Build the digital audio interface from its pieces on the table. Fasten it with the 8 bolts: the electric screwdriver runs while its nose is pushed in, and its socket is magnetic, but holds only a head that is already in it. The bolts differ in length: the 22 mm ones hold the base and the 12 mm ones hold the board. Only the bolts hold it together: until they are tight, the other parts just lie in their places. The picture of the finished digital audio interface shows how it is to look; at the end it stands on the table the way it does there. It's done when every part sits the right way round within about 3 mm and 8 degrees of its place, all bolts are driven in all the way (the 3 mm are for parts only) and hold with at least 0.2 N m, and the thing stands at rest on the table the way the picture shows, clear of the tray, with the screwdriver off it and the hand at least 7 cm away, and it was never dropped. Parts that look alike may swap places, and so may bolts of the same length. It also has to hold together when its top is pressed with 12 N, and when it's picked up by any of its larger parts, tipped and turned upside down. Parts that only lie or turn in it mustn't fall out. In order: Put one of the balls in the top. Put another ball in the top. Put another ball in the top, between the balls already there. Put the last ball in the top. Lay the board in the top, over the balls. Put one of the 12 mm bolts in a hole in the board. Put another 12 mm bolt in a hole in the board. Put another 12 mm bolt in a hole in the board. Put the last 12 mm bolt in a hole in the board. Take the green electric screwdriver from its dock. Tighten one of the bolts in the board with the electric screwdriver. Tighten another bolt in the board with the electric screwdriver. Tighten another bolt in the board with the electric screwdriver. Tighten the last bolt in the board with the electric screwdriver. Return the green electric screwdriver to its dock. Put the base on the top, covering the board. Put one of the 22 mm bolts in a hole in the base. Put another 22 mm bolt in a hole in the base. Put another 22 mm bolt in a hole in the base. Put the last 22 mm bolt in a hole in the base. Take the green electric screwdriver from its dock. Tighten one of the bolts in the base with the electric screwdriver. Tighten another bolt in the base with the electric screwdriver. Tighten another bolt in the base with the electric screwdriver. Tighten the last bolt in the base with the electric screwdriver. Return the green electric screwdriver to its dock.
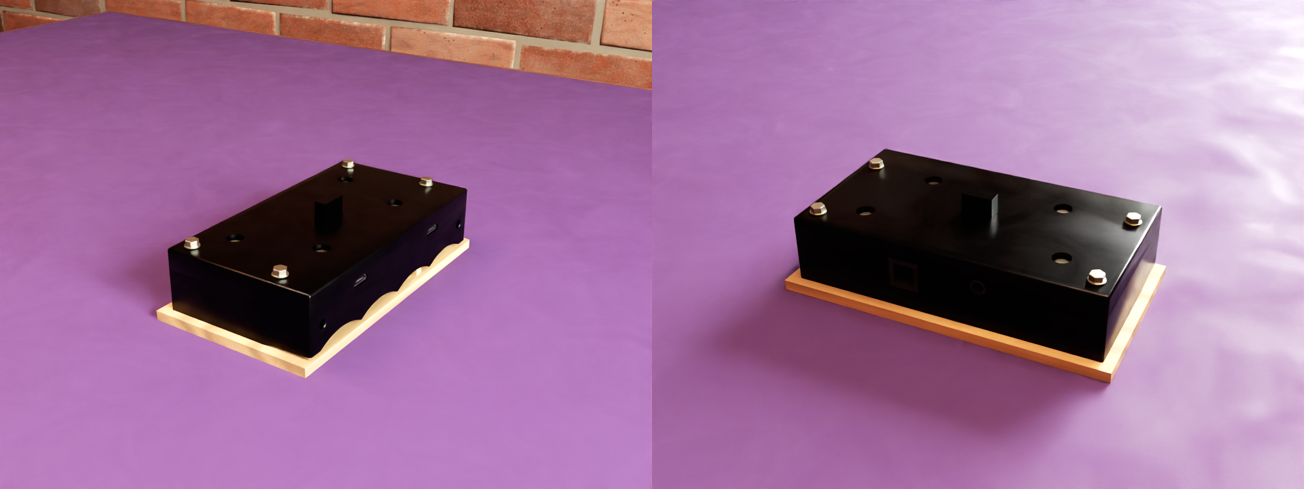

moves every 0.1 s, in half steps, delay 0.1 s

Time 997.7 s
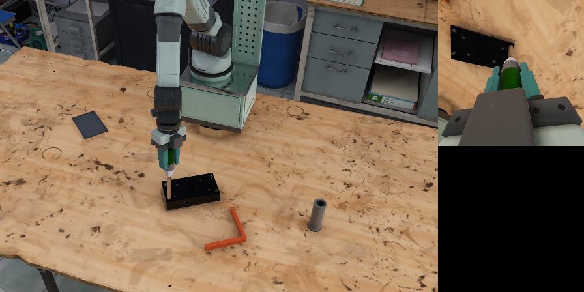C541 R467742506498599490428491432033e471623566

R493508483512500495500
R496506486509500496500
R498506495
R500508500
R500508500500500500500
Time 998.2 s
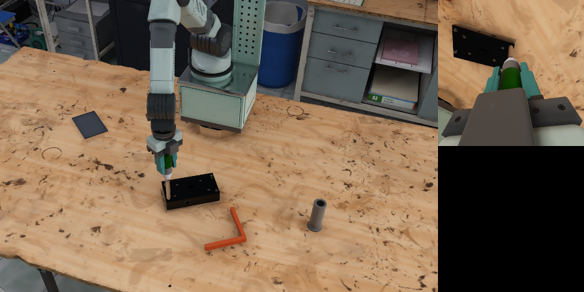C541 R466743503501600499427500431033e467628562

hold
hold
R499508502
hold
hold
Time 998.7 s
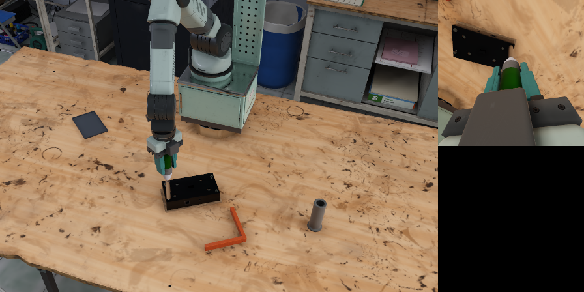C541 R466743503501600499428500431033e467628562

hold
R500508500
hold
hold
hold
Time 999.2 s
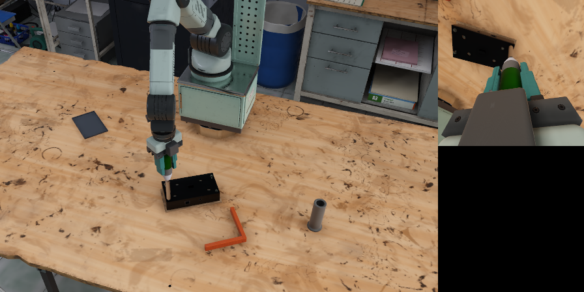C541 R466743503501600499428500431033e467628562

R499508502
hold
hold
hold
R500508500
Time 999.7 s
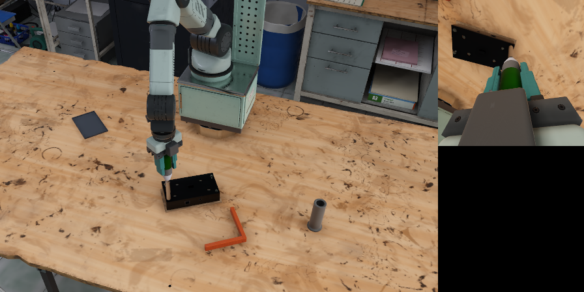C541 R466744503501600499428500431033e467628562

hold
hold
hold
hold
R499508502
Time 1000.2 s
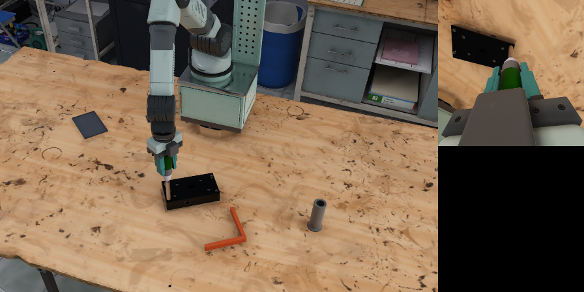C541 R466744503501600499428500431033e467628561

hold
hold
hold
R500508500
hold
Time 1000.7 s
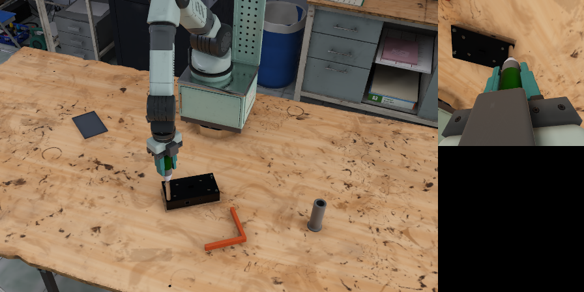C541 R466744503501600499428500431033e467628561

hold
hold
hold
hold
R499508502
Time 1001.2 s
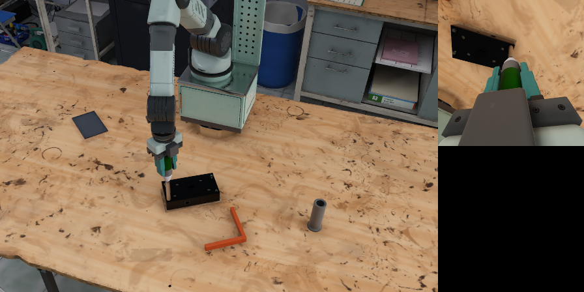C541 R466744503501600499428500431033e467629561

hold
hold
hold
R500508500
hold
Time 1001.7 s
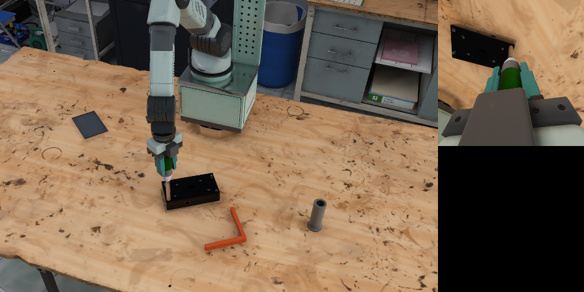C541 R466745503501600499428500431033e467629561

hold
hold
hold
hold
hold
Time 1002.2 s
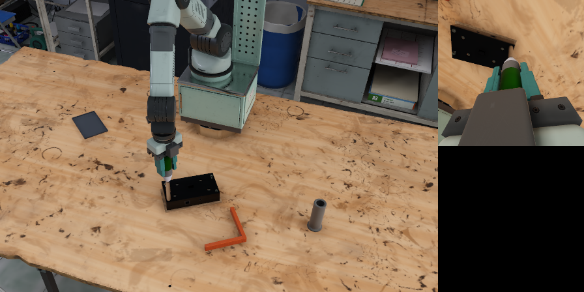C541 R466745503501600499428500431033e467629561

hold
hold
hold
hold
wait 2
R499508502
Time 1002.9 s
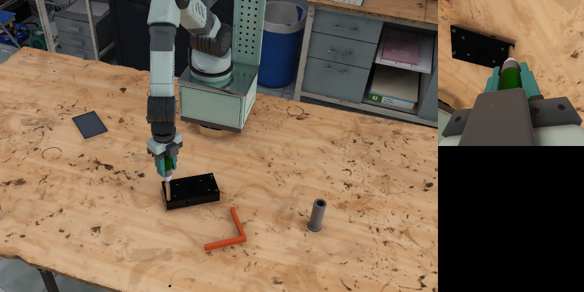C541 R466745503501600499428500431033e467629561

hold
hold
hold
hold
hold
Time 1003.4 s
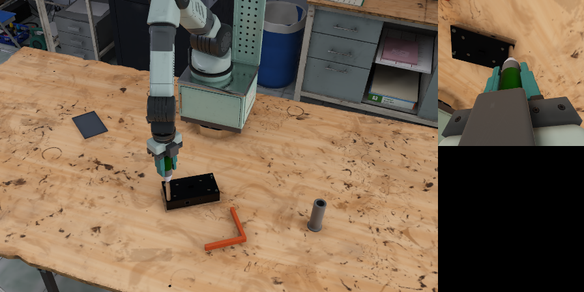C541 R466745503501600499428500431033e467629561

hold
hold
hold
Re515500492
hold
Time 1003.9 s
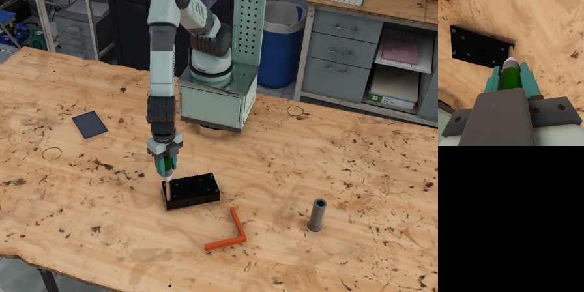C541 R466745503501600499428500431033e467629561

hold
hold
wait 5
R500502500
R499464502
R501422503
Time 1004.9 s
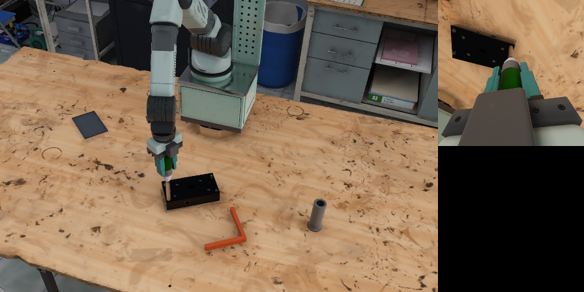C541 R466744503501600499428500431033e469628561

R501430503
R500468500
hold
hold
R501498498
hold
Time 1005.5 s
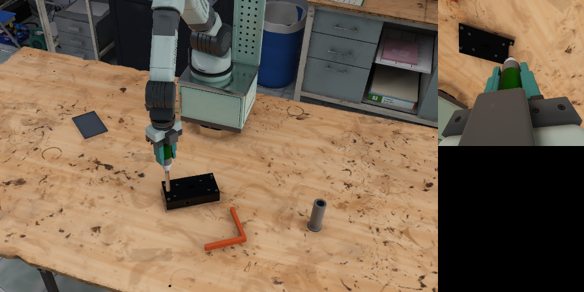C541 R466733503501600499427500431033e471623566

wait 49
R499498502
R496502507
R490506515501500498500
R482512533501500494500
R475518550502500492500
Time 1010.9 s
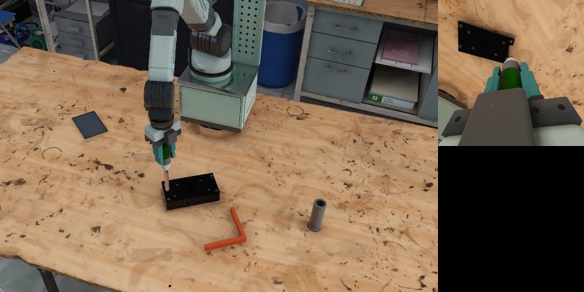C541 R464734505502600499428501431033e470623567

R476518553503500495500
R476518548503500495500
R485518533
R492518514
R500512504
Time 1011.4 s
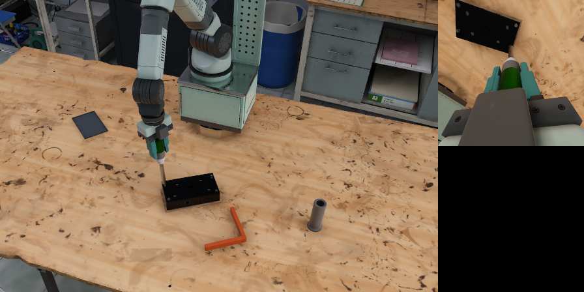C541 R459740516507600501428505431033e464622572

R499504502
R500500500
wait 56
R502498501
R504498502
hold
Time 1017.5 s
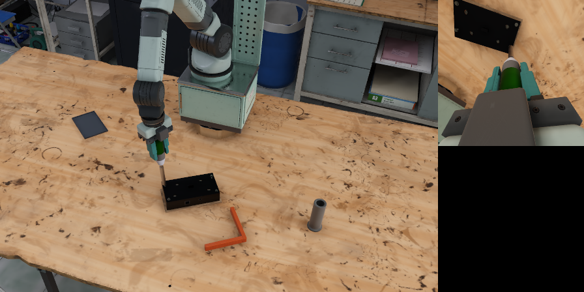C541 R459741517507600501428505431033e464623571

hold
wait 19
R500502500
R500506500
R502508501
R500506500
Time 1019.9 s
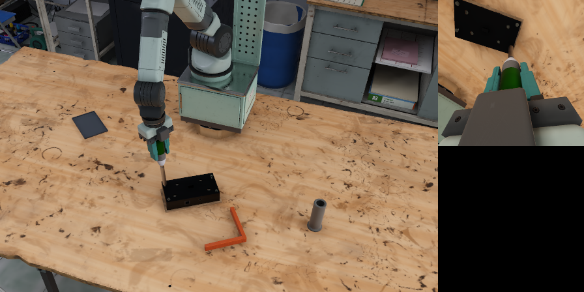C541 R459742517507600501428505431033e464623570

R500508500
hold
hold
hold
R502506501
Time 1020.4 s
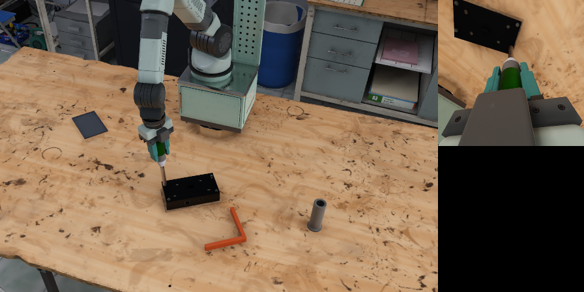C541 R459743517507600501428506431033e464623570

R500506500500500500500
R500506500
hold
hold
hold
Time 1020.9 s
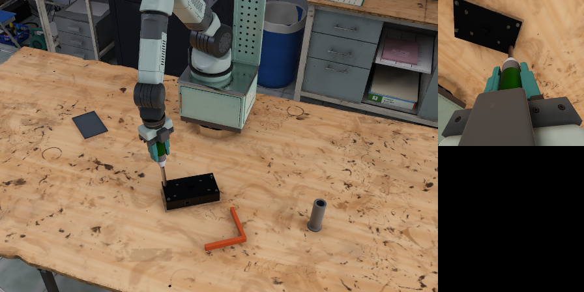C541 R459743517507600501428506431033e464624570

hold
hold
hold
hold
hold
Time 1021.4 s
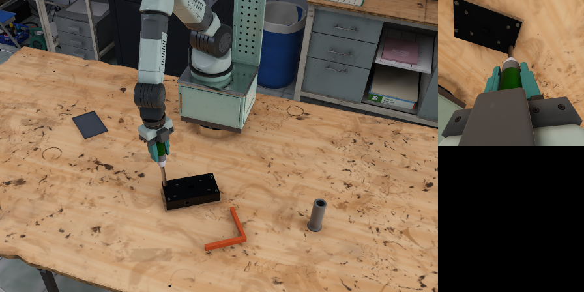C541 R459743517507600501428506431033e464624570

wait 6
R505506503498500504500
R511506504496500511500
R511506504
R506506501497500505500
hold
R500506500
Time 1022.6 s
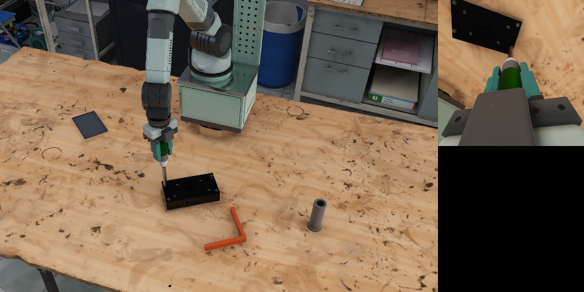C541 R461743517501600499428501431033e468622570

hold
hold
R500508500
hold
hold
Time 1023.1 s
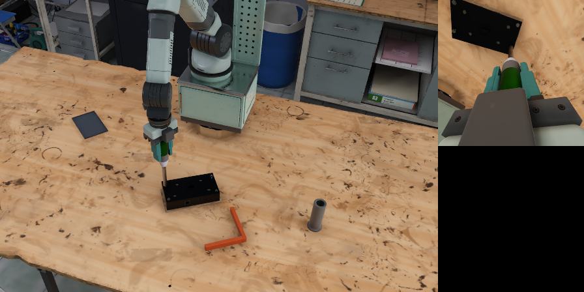C541 R461744517501600499428500431033e468622569

hold
R500508500
hold
hold
hold
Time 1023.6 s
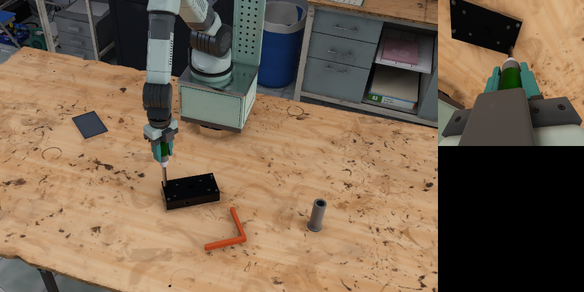C541 R461744517501600499428500431033e468622569

hold
R500508500
hold
hold
hold
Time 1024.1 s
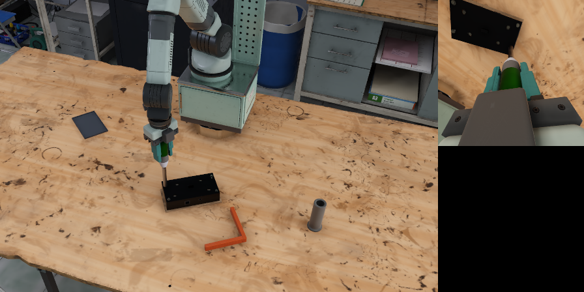C541 R461744517501600499428500431033e468622569

R500508500
hold
hold
hold
hold
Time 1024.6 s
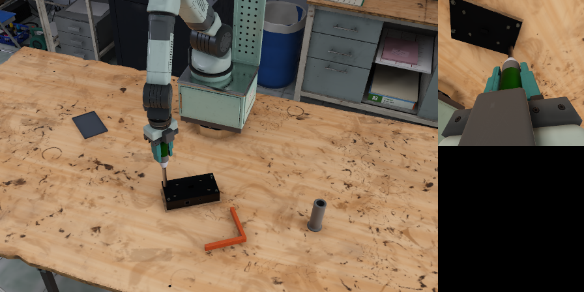C541 R461744517501600499428500431033e468622569

R500508500
hold
hold
hold
hold
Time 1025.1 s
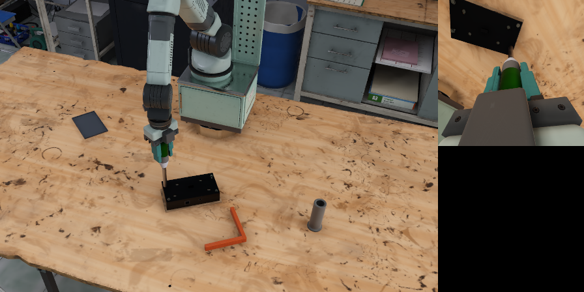C541 R461745517501600499428500430033e468622569

R500508500
hold
hold
hold
hold
hold
hold
hold
hold
R500508500
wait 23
R500502500
R500464500
R501426503
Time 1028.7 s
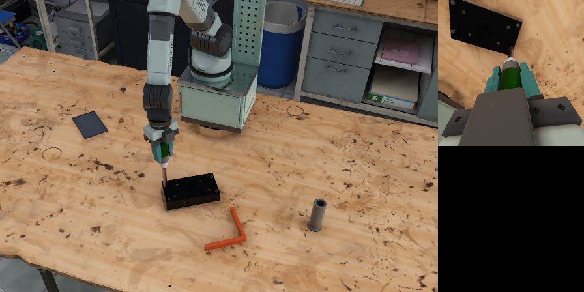C541 R461744517501600499428500431033e468622569

R504434502
R502470501
hold
hold
hold
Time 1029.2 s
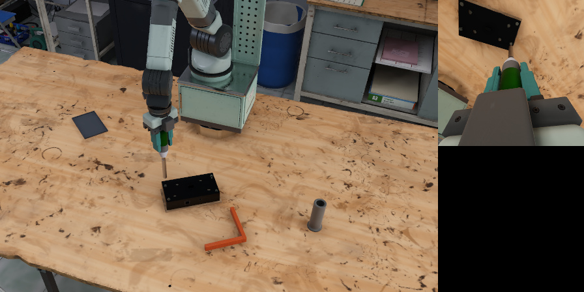C541 R462734518501600499428500431033e470617575

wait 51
R504498500
R514498503
R533498507
R558500511
R578502515
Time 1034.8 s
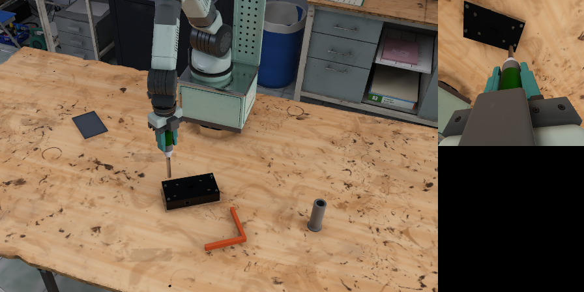C541 R467734519501600499428500431033e472617576

R592502518
R598502521
R598504521
R593506521
R579506518
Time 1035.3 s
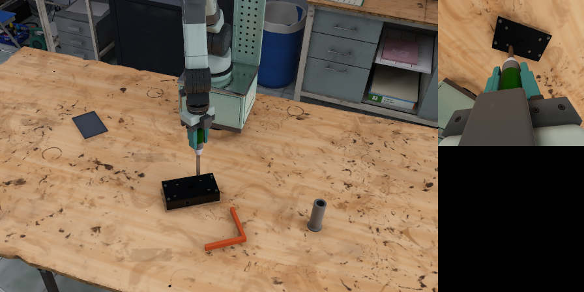C541 R491735524501600499428500431033e483614576

R557506513
R532512508
R514514503
hold
hold
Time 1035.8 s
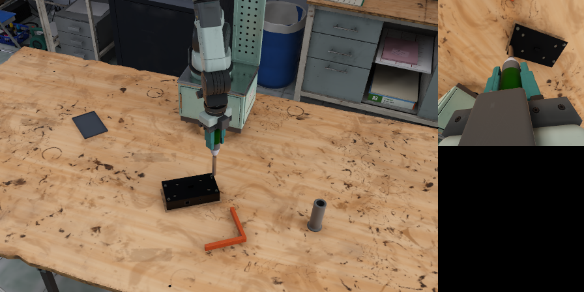C541 R502738527501600499428500431033e489614575

hold
hold
hold
hold
R500500500
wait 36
R497498501
R489500512494500494500
R479502525489500492500
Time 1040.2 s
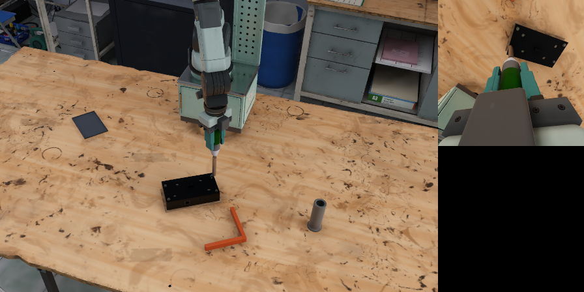C541 R502738527501600499428500431033e489614574

R478508527488500493500
R484514521491500495500
R492512511496500495500
hold
hold
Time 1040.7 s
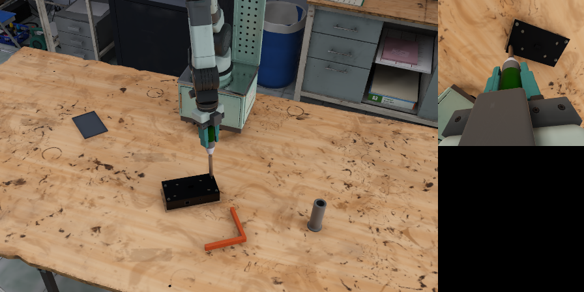C541 R497741532507599490428498431033e484612578

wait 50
R501498498
hold
hold
hold
hold
hold
hold
hold
hold
hold
hold
hold
hold
hold
hold
hold
hold
hold
hold
hold
hold
hold
R499498502
hold
hold
hold
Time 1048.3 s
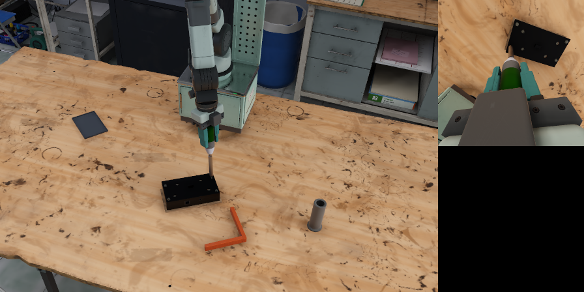C541 R497741532507599490428499431033e484612578

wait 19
R502498501
hold
hold
hold
hold
hold
hold
hold
hold
R500500500
R501504498
R501506498
R500506500
R500506500
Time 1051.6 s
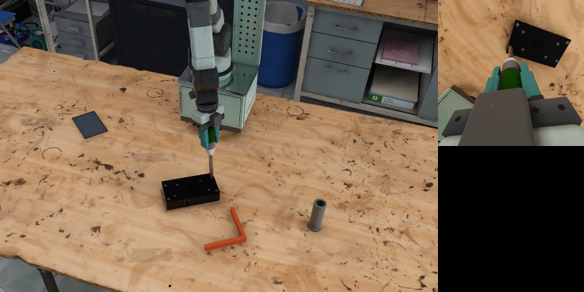C541 R498742532507599491428499431033e484613577

R500506500
R500506500
hold
hold
R500506500
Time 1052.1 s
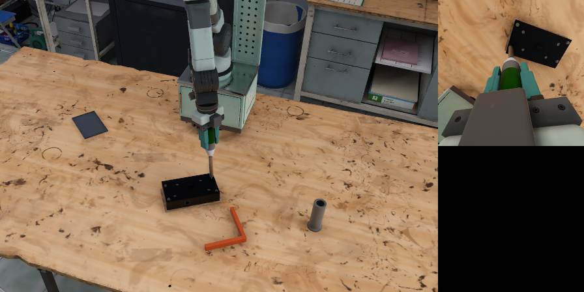C541 R498743531507599490428499431033e484613576

hold
hold
hold
hold
hold
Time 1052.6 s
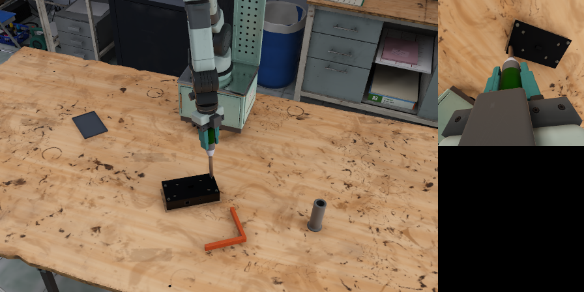C541 R498743531507599490428499431033e484613576

hold
hold
hold
hold
hold
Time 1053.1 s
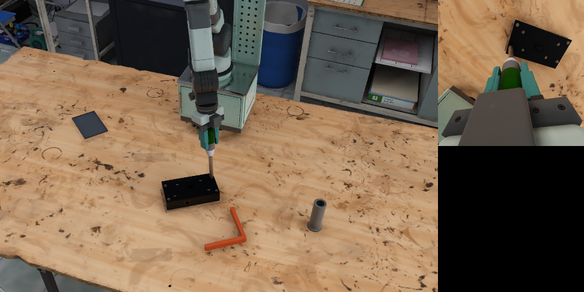C541 R498743531507599490428499431033e484613576

hold
R502504501
hold
hold
hold
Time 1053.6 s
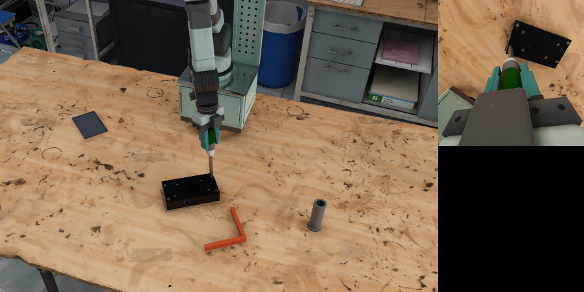C541 R498743531507599490428498431033e485613576

R502504496502500501500
R505504491506500506500
R508506486510500507500
R508506486510500507500
R507504488508500507500
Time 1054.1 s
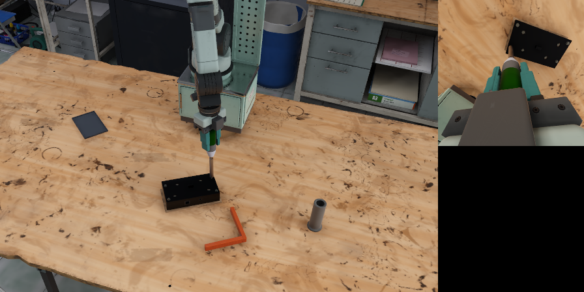C541 R499743530504600495428499431033e487614574

R504506493
hold
hold
hold
R498506499
